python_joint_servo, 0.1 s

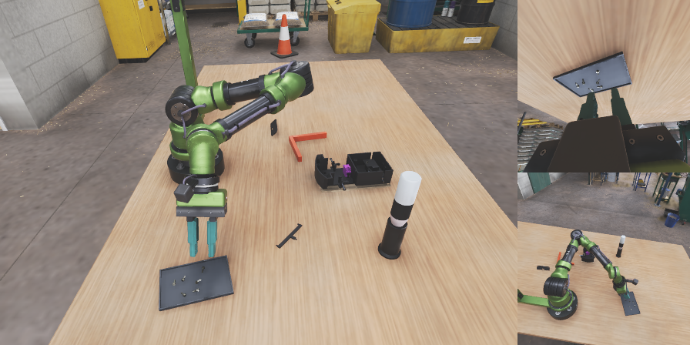R joints -1 77 -94 136 81 72 106, 98 -372 69, -3 -51 -86, 100 3 -5, 26. Camera 260 -793 579, -7 80 -60, 100 5 -5
arm.servo_j([-0.019, 1.347, -1.634, 2.373, 1.416, 1.255, 1.850])
arm.gripper.move(0.026)

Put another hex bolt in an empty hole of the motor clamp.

arm.servo_j([0.015, 1.428, -1.543, 2.400, 1.576, 1.250, 1.888])
